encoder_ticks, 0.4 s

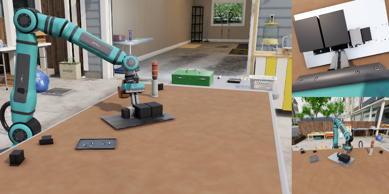R joints -13 3 115 -25 55 -109, 676 66 39, 21 -30 -93, -71 -70 6, 6. Camera 1116 -1372 475, -25 94 -25, 97 26 0
1897,2083,3361,1769,2679,810,6

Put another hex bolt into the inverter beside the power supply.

1905,2091,3363,1767,2668,807,0
